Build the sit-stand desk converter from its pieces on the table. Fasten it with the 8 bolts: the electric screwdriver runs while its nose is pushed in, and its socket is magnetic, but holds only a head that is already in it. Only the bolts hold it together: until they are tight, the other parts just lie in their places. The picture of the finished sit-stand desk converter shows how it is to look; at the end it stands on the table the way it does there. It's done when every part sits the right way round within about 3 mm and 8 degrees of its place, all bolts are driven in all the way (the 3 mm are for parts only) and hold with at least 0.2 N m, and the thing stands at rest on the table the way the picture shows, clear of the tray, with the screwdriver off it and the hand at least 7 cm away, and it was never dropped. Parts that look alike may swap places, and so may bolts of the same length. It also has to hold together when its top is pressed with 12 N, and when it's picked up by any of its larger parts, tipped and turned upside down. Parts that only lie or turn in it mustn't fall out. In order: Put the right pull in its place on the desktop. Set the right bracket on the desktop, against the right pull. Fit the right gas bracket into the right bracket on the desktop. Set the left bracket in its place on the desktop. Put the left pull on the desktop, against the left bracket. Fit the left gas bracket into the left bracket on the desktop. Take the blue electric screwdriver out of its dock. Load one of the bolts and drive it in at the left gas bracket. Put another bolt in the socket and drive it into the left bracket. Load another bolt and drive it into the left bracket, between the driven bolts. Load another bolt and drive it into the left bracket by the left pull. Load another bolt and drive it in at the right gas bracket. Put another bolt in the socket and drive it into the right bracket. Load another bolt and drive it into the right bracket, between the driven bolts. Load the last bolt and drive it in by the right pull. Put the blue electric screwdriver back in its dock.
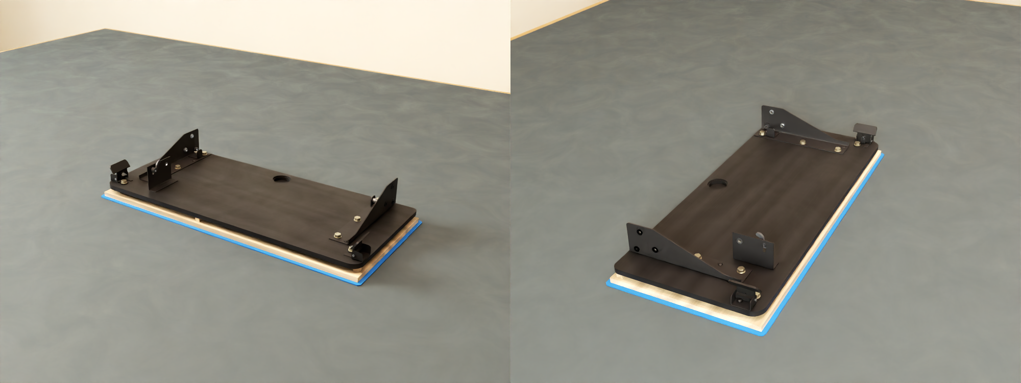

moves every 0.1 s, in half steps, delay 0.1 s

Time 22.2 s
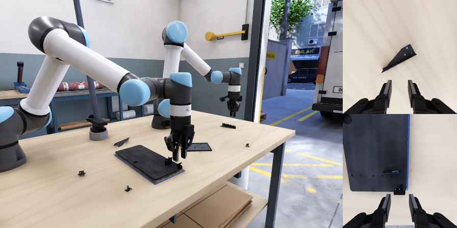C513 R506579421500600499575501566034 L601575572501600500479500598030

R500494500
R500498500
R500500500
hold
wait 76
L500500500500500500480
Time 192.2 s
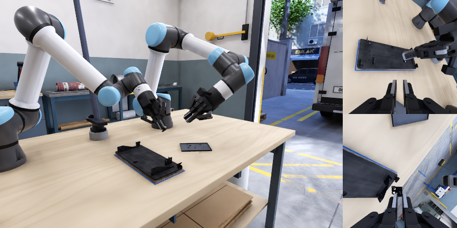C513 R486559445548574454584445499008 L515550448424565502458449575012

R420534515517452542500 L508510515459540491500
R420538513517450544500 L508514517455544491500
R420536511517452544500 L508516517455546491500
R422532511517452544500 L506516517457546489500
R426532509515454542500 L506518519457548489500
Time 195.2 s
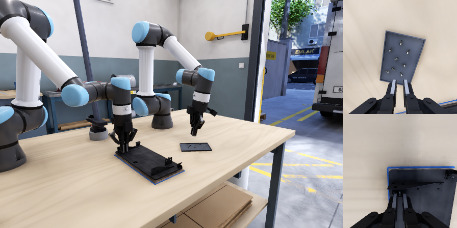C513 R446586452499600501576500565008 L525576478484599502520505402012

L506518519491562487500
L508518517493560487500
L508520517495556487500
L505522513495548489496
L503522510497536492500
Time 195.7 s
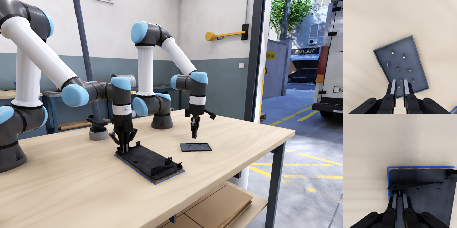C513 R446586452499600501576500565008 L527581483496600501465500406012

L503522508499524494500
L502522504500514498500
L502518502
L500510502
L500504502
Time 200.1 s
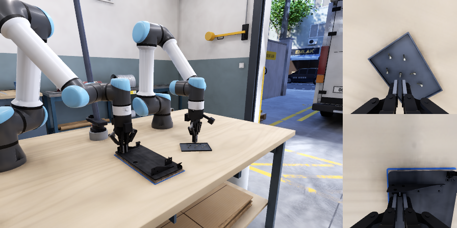C513 R446587452499600501576500565008 L528587484499600500450500413006

hold
hold
hold
hold
hold
hold
R498500502
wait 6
R500502500
hold
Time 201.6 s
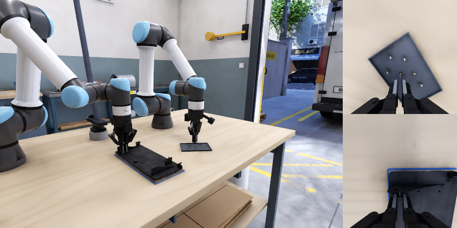C513 R445587453499600501576500565008 L528587485499600500450500413006

R500502500
R500504500
hold
R500504500
hold
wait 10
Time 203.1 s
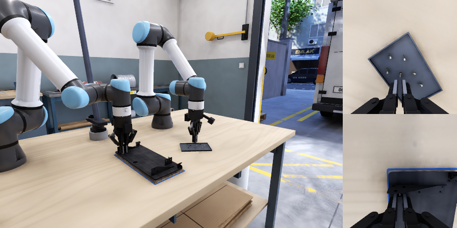C513 R445588453499600501576500565008 L528587485499600500450500413006

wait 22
R500502500
R500500500500500500514
R500500500500500500509
hold
hold
hold
hold
hold
R500498500
R500496500
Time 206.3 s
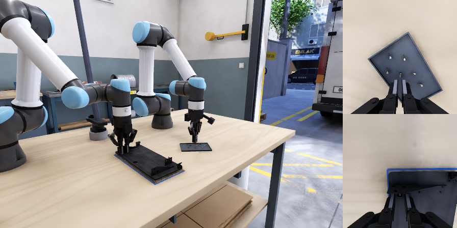C513 R445588453499600501576500565017 L528587485499600500450500413006

R500486500
R500476500
R502470500
R502468500
R502474500
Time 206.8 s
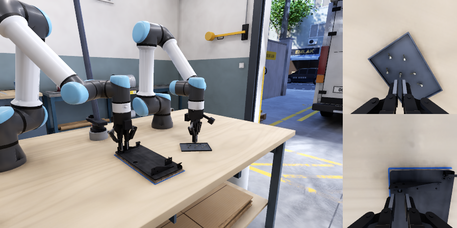C513 R446583453500600501576500565017 L528587485499600500450500413006

R500482500
hold
hold
hold
hold
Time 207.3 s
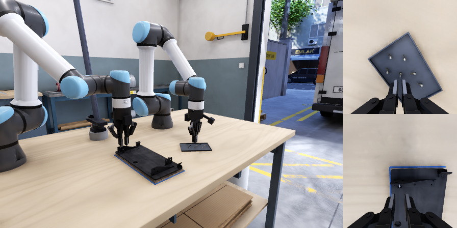C513 R446579453499600501576500565017 L528587485499600500450500413006

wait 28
R500498498500500500540
R498498496500500500540
R493494491500500500535
R486490480
R480486465500502500500
R472482450500504500500
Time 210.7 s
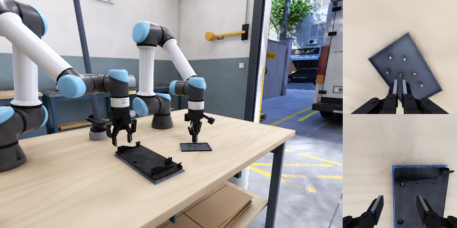C513 R444578450499600501576500565060 L528587484499600500450500413006

R463474437500506500500
R452470428
R447466421498504500500
R449462421498506502500
R449460419498506502500
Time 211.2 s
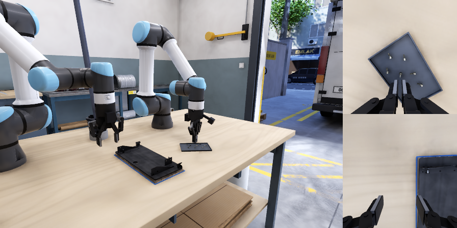C513 R433571433501600501579499562060 L528587485499600500450500413006

R451462420498506502500
R451462418500506502500
R452460416500506502500
R451460418498506502500
R448460415498506502500
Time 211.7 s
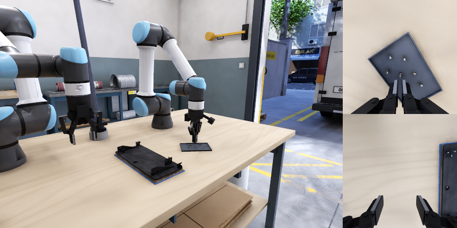C513 R420560411501600502582498557060 L528587485499600500450500413006

R450460415498506502500
R451458418498506504500
R452458414498506504500
R452458412500506502500
R452458412500506502500
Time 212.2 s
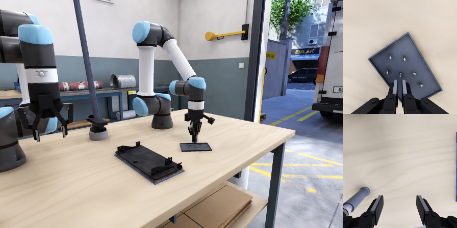C513 R406549388501600501585499553060 L528587485499600500450500413006

R448456411498506502500
R446460415
R449466419498504502500
R454474426500506502500
R459484435500506502500
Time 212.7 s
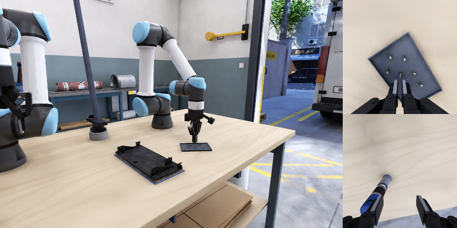C513 R392538365501600500587499549060 L528587485499600500450500413006

R468494450
R478502465498502502500
R486508478
R493510489
R496510496
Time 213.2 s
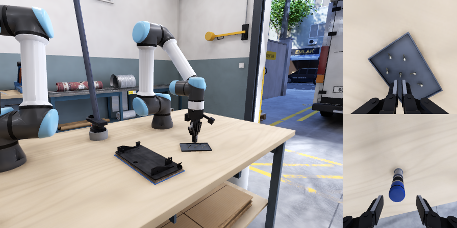C513 R384537353500600500589500546060 L528587484499600500450500413006

R500508498
R500506500
hold
hold
hold
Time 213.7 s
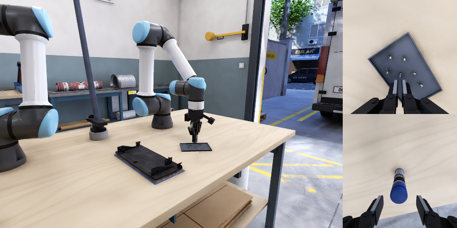C513 R384539352500600500589500546060 L528587485499600500450500413006

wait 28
R500506500502500500500
R498514500502500500496
R498522500
R498528500
R498532502502500500500
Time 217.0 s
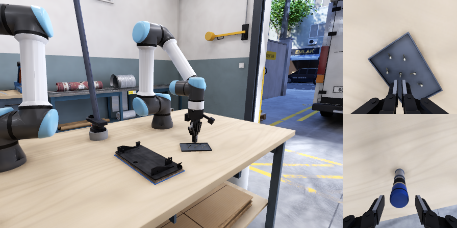C513 R384542352500600501589500546056 L528587485499600500450500413006

R498534502
R500530500
R500524500
R500516502
R500508500
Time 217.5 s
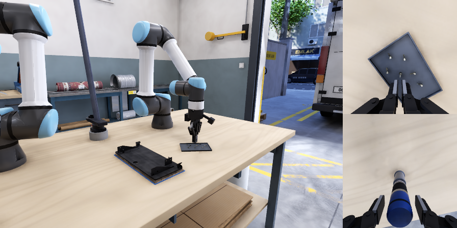C513 R383550353500600502589499546056 L528587484499600500450500413006

R500504500
hold
hold
R500500500500500500460
R500500500500500500460
R500500500500500500460
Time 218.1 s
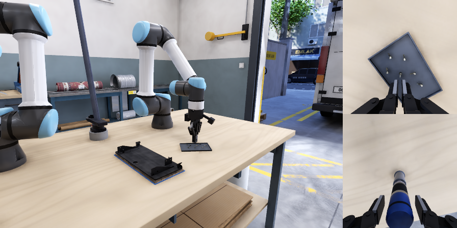C513 R383551353500600501589500546053 L528587484499600500450500413006

R500500500500500500490
R500500500500500500490
R500500500500500500490
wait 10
R500494500
R500484502
R500464502
R500446502
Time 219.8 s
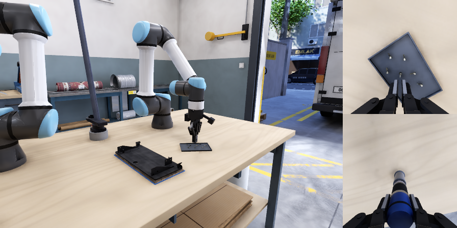C513 R383549353500600501589500546035 L528587485499600500450500413006

R498432502498500500500
R496426502
R496426504
R496426504
R498436500500500500500
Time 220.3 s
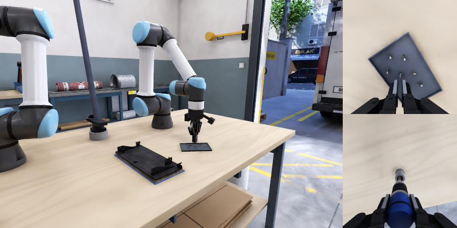C513 R383532354500600500589500546035 L528587485499600500450500413006

R500448498
R500464498
R502480498
hold
hold
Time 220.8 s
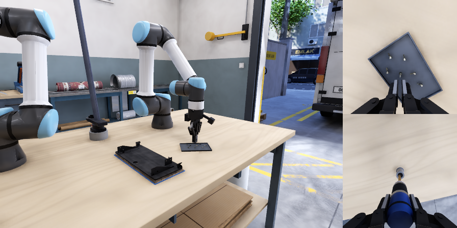C513 R382520354500600500589500546035 L528587485499600500450500413006

hold
hold
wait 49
L500502500500502498500
L498502500500504498500
L498506502500508500500
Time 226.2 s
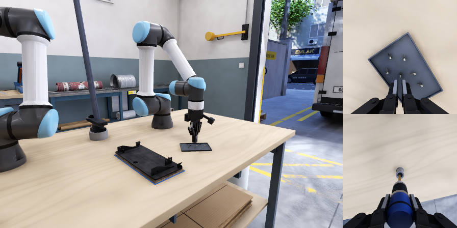C513 R383520353500600500589500546035 L528587484500600501449501414006

L500510502500512500500
L500512500500514500500
L500512498500510500500
L500510498500506500500
hold
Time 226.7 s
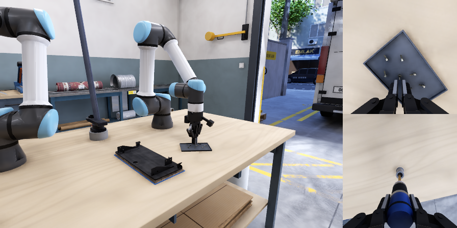C513 R383520353500600500589500546035 L527590484500600501442501419006

L502502500
hold
L500500500
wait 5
L500502500
hold
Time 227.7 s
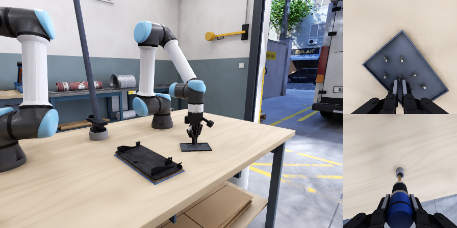C513 R383520353500600500589500546035 L527590484500600501441501419006

L500502500
L500502500
hold
hold
L500502500
hold
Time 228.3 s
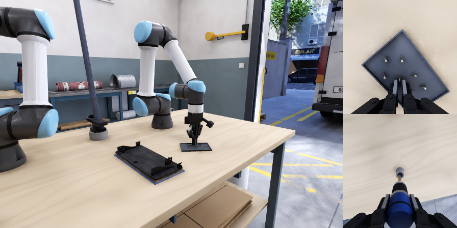C513 R383520353500600500589500546035 L527591484500600501441501419006

L500502500
hold
L500502500
L500502500
hold
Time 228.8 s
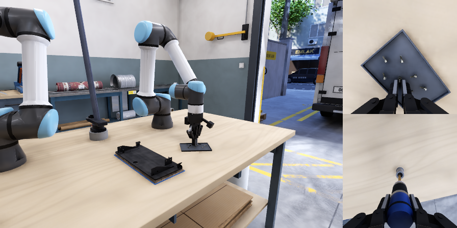C513 R383520353500600500589500546035 L527592484500600501441501419006

L500502500
hold
hold
L500502500
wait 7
L500504500
hold
L500502500
hold
hold
hold
hold
hold
L500502500500500500495
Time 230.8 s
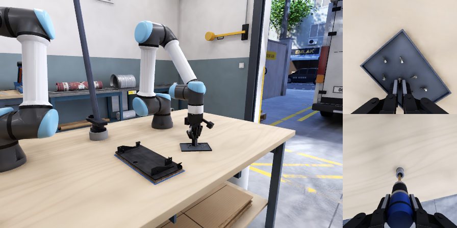C513 R383520353500600500589500546035 L527592484500600501441501419006

hold
hold
hold
hold
hold
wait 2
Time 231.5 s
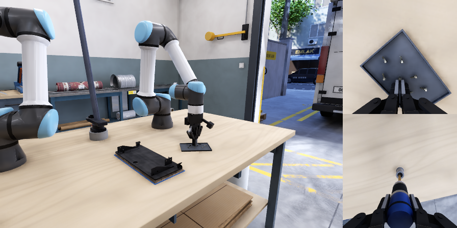C513 R383520353500600500589500546035 L528592484500600500441501419001

hold
hold
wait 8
R506498503
R511498507500498500500 L500496500
R520496516500494500500 L498488500500498502500
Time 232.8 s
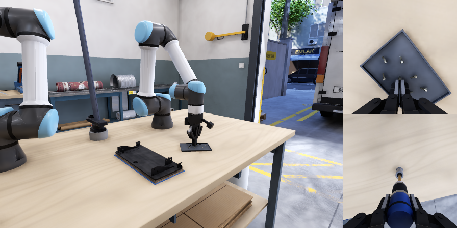C513 R383520354500600500589500546035 L527592484500600501441501419001

R531494528500492500500 L496478500501492506500
R545492542500488500500 L495472495507484511500
R558492553500484498500 L489470493510474515500
R567492560500480498500 L485476490516462520500
R575490567500480498500 L483480488521454525500
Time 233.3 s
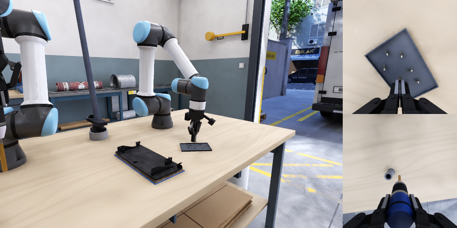C513 R395519365500600500583500556035 L525586483491599505455500411001

R576486569500480500500 L483484488525450527500
R576482571500478500500 L481484488527448527500
R574484575502478498500 L480484485531448526500
R573484577502478498500 L480484485535448524500
R578482574502478498500 L481484488538450523500
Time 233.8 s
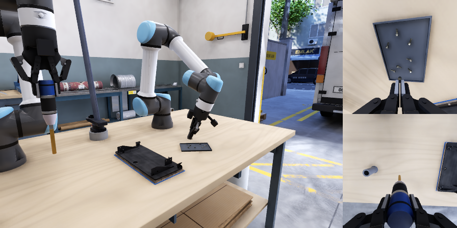C513 R416516384499600499570501571035 L520581480463591518499519402001

R578480570502480498500 L481486488540452521500
R576482571502480498500 L482486486544452519500
R574484571502478498500 L482486486544454519500
R576484571502478498500 L482484486546456518500
R576484569502478500500 L482486486550458516500
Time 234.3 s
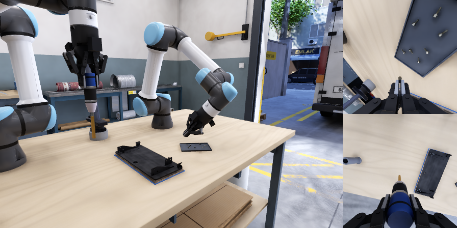C513 R436511404500600500554500584035 L515576476438573528533557425001

R576486571502478500500 L482486486553460514500
R576488573502478498500 L483486488553462514500
R578484574502478498500 L485484488555464515500
R578480572502480498500 L485484488557466513500
R576480571502480498500 L483484488557468513500
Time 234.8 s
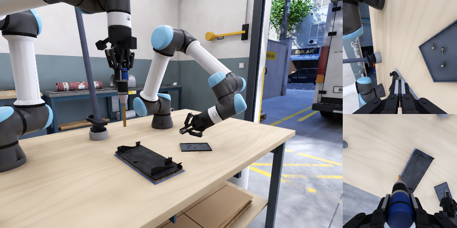C513 R457507424499600500536500593035 L511572473420550533544587475001

R576482569502478498500 L479484487559470511500
R571490563502480500500 L481486488561474511500
R562496554500482500500 L483486488561476511500
R551502546500486498500 L483486488561478511500
R538506535502490498500 L486486486561480511500
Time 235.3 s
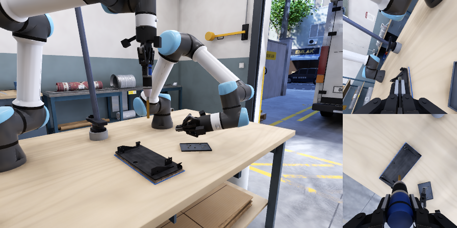C513 R476504441499600500518500598035 L506567470408524532535586536001

R527508525502494500500 L486486486563482511500
R514508514500496500500 L486486486563486510500
R507504507 L484486486565488510500
R502502500 L484486486563490511500
L486488486563492511500
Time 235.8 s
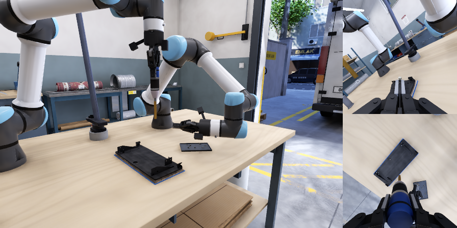C513 R481506446500600501514499599035 L501563466403498525521552583001

L486488486561494511500
L484490484553496510500
L480490484545496509505
L478494481534498506500
L477496477520498504500
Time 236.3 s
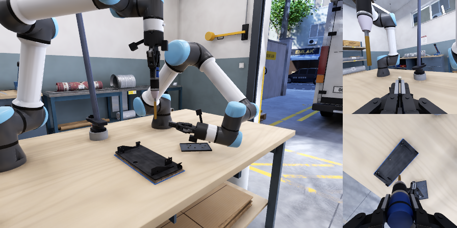C513 R481506446500600501514499599035 L496560461403480515514506599002

L473498475510500503500
L471500474504500500509
L473500477
L472500479
L472500479
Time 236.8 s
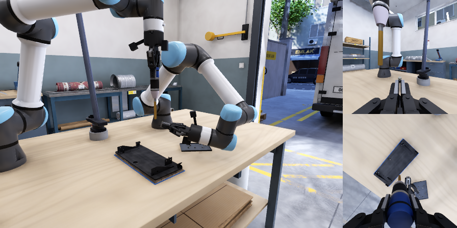C513 R481507446500600501514499599035 L489560455404478514514500599003

L473498477500498500490
L473498475498498498500
L475500477499500492500
L480498482498500486500
L486498486496498479500
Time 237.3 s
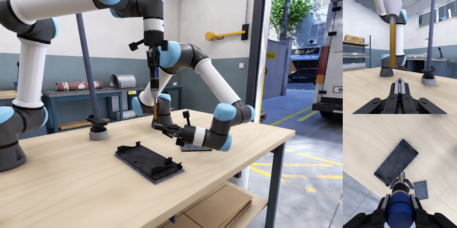C513 R481507446500600501514499599035 L482559448403482514514500599001

L489498491497498475500
L493498493497500477500
L496498496498500484500
L498500498499500490500
hold
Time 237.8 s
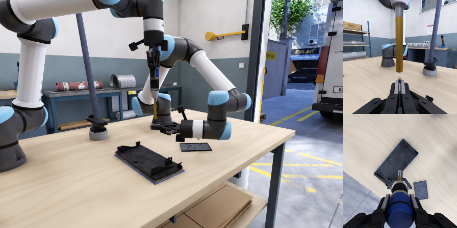C513 R481507446500600501514499599035 L480559446401499514514500599001

hold
hold
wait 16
L502500500500500502500
L504500500502500504500
L512502499501500508500
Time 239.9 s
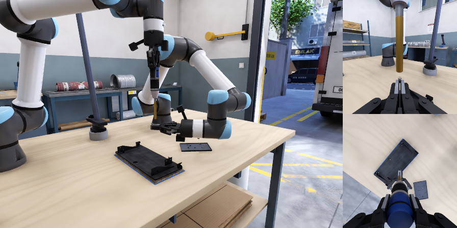C513 R481507446500600501514499599035 L480559446401499514514500599001

L518506498501500512500
L525510497502500516500
L527510497504500521500
L527508497504500521500
L520506498502500518505
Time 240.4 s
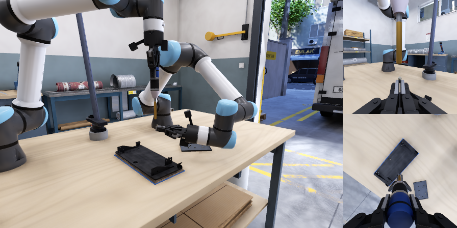C513 R481507446500600501514499599035 L486561446402486513514500599001

L510504499501500512500
L500500500501500508500
L492498501
L488498501500500502509
L486496500
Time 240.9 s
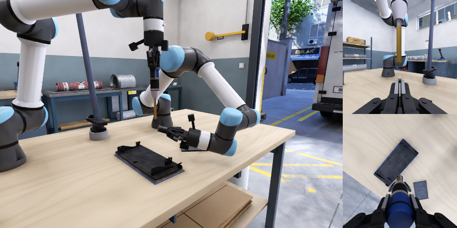C513 R481506446500600501514499599035 L486561446403477513514500599002

L486494502
L486494502
L486494502500500498490
L486496502500500496500
L486496502499500492500
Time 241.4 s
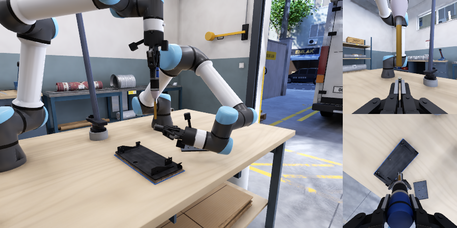C513 R481507446500600501514499599035 L483560446403478513514500599002

L488498501498500484500
L490496501497500477500
L492496501497500475500
L494498499497500477500
L496498500498500484500
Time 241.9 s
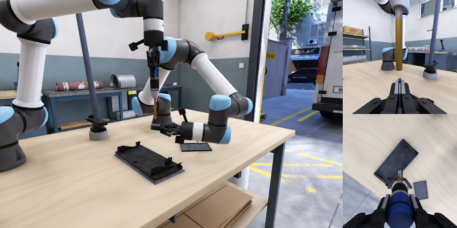C513 R481507446500600501514499599035 L480559446401494514514500599001

L498498500499500492500
hold
hold
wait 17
R502496500 L500500500500500498500
R502494500 L500500500498500496500
